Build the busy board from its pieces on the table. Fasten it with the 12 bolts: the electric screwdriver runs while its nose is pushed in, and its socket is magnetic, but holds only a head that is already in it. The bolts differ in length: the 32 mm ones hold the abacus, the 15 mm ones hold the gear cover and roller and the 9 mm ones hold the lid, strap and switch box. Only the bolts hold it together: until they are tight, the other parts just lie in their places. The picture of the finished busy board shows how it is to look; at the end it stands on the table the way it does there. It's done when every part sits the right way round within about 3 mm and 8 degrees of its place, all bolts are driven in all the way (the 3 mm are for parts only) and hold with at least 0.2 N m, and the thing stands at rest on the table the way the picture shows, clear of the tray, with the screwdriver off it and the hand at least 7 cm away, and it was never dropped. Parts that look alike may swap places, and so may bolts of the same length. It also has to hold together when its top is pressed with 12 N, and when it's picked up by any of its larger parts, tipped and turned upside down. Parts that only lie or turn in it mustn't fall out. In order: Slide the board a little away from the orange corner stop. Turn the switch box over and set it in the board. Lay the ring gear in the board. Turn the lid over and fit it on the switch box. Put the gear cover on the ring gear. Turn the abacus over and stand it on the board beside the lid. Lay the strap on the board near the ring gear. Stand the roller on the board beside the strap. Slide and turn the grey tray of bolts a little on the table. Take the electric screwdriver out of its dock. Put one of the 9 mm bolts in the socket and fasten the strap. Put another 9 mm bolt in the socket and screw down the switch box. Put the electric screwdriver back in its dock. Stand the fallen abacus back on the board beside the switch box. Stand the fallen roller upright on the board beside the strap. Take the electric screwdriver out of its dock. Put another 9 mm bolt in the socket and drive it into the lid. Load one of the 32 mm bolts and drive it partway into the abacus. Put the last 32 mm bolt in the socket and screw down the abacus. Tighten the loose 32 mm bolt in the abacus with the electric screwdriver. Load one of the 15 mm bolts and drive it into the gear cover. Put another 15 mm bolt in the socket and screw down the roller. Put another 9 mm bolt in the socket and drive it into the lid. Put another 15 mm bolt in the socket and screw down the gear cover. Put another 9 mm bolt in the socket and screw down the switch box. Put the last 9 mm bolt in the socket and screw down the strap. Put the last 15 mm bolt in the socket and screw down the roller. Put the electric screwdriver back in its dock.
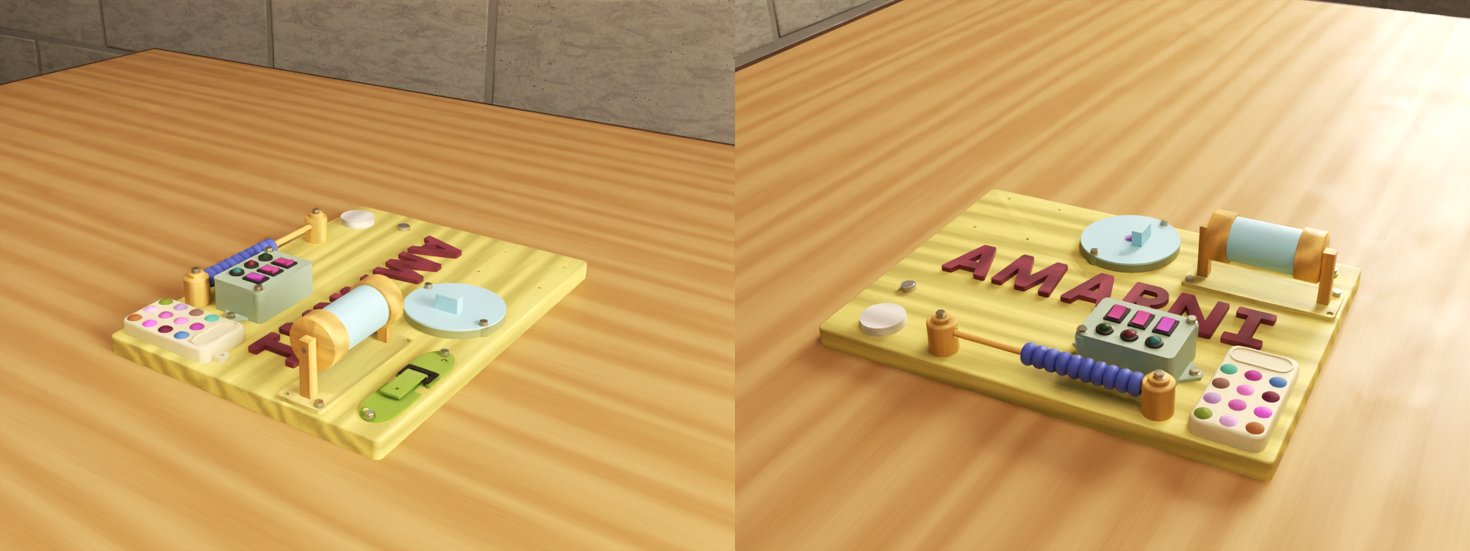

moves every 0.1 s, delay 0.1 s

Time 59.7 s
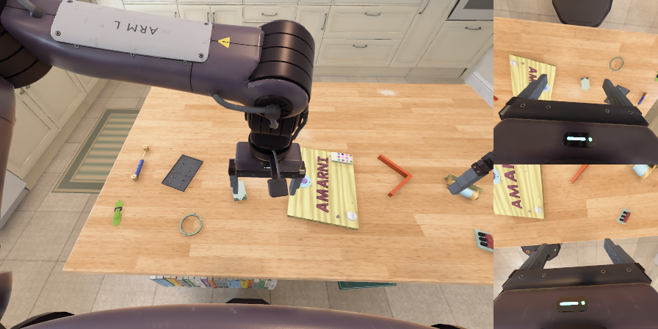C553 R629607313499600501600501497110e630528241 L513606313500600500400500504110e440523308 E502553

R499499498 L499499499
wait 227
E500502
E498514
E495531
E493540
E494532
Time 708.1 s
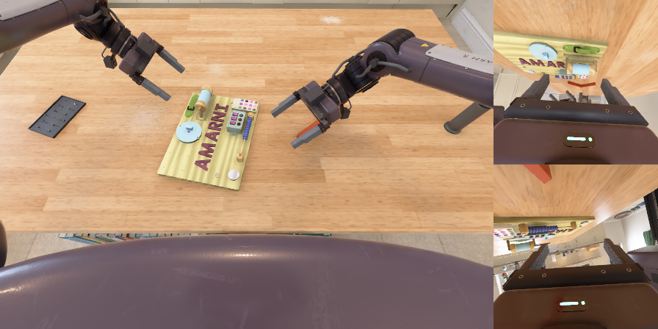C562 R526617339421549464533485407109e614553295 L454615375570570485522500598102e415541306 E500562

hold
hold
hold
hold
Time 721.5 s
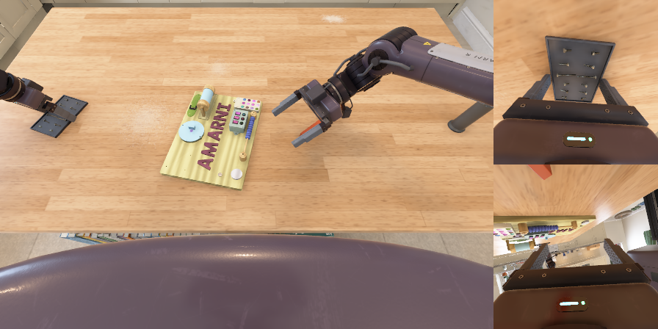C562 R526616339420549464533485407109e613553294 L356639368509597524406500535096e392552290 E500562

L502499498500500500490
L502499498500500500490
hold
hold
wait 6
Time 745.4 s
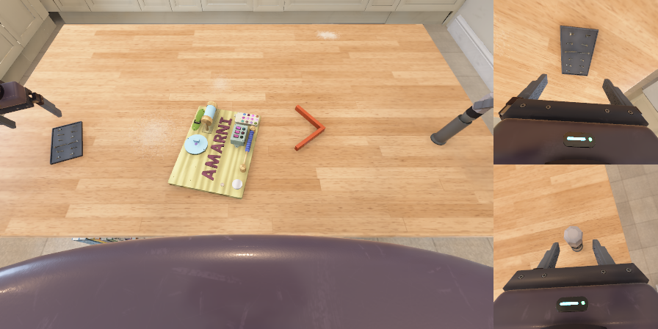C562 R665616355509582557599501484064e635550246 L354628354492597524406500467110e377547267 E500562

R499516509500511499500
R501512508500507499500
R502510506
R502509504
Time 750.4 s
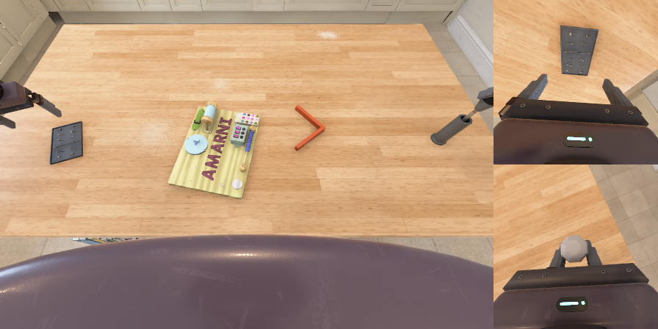C562 R665611361517581555595501469034e634551252 L354628354491597524406500467110e377547267 E500562

R499466500
R499475500
R499483499
R499490499
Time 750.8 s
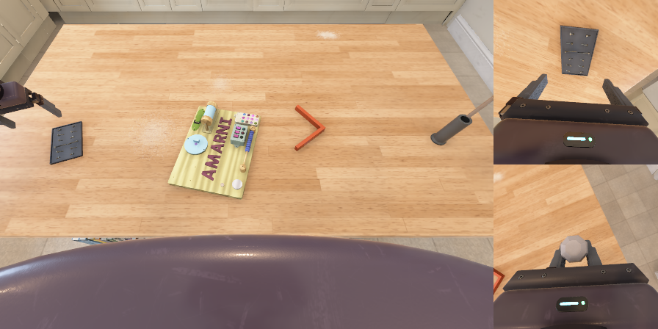C562 R665597362517581556595501469034e634549253 L354628354491597524406500467110e377547267 E500562

hold
hold
hold
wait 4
B500501500
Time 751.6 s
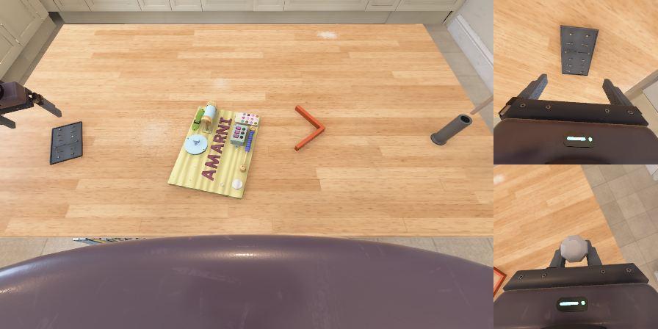C562 R665595362517581556595501469034e634549254 L354628354491597524406500467110e377547267 E500562

B500507500
R499498498 B500517500
B500530500
B501541500
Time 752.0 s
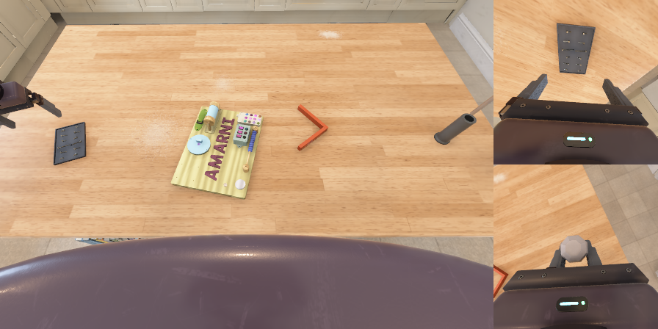C562 R665596361517581556595501469034e633549254 L353627354491597524406499467110e377547267 E500562

B501550501
B500556501
B500560500
B501559500
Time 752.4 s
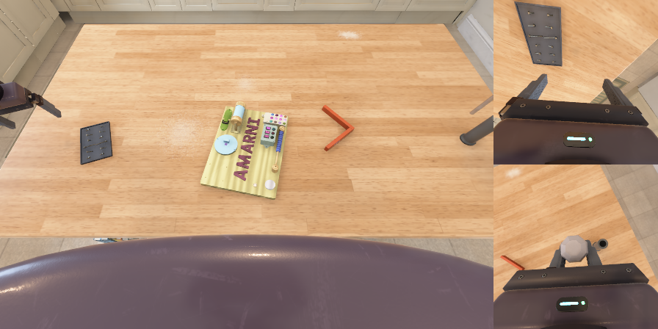C562 R665595361517581555595501469034e637549253 L354628354492597524406500467110e381548267 E500562

B501557500
B500551500
B500543500
B500533501
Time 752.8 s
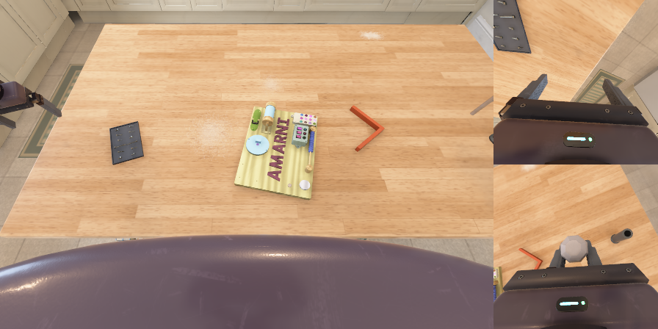C562 R666595361518581555595500469034e637549253 L355628354492597524406500467110e381547267 E500562

B500522500
hold
hold
hold
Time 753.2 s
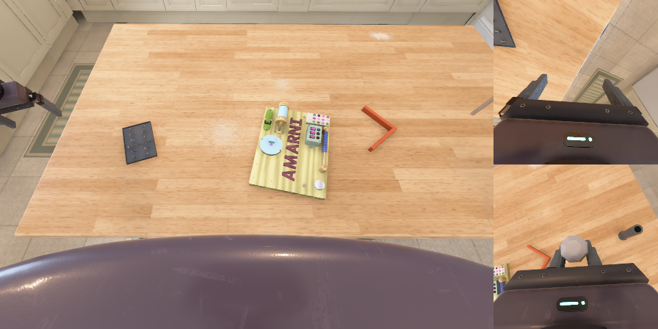C562 R666595361518581556595500469034e635549254 L355628354492597524406500467110e379547267 E500562

hold
hold
hold
hold
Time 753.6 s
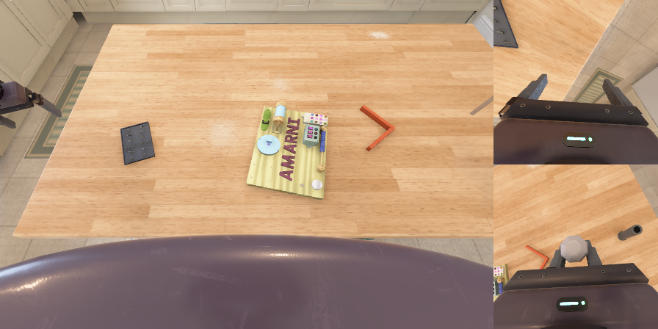C562 R665596361517581556595501469034e634549254 L354627354491597524406500467110e377547267 E500562

hold
hold
hold
hold
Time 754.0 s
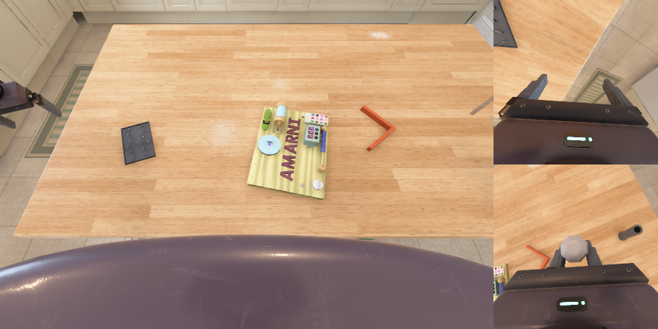C562 R665596361517581556595501469034e634549254 L354628354491597524406500467110e377547267 E500562

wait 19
R496498499500499500500 L501500499500501500500
R490498499499497500500 L505501499500503501500
R481498499498495499500 L511503499499506501490
R470498500496492499500 L517505499497510502500
